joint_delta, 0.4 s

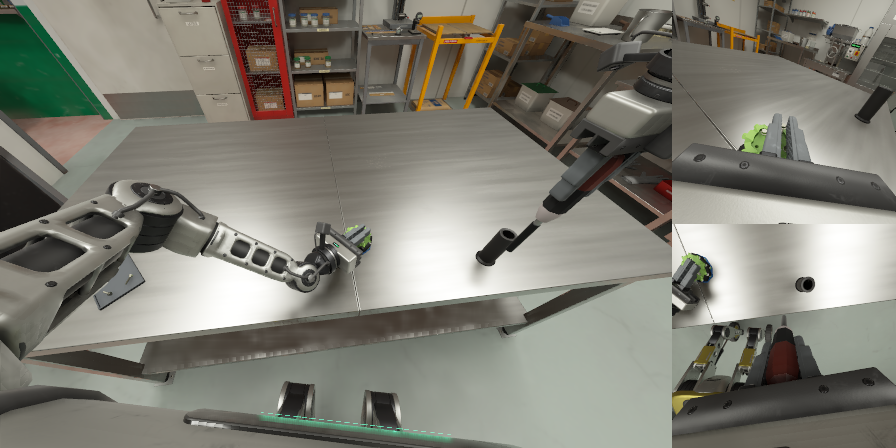R joints 111 68 -93 111 104 -103 27, 386 -306 312, 0 0 -100, 30 -95 0, 30. L joints 66 20 -127 89 -54 -54 -41, 490 -34 53, 76 -64 -13, -64 -77 3, 8. Torso joints 412. Base. Head 5 50. Camera 117 7 521, 64 6 -77, 9 -100 0

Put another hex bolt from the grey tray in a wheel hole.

R500500500500500500500490 L471510534487478522489492
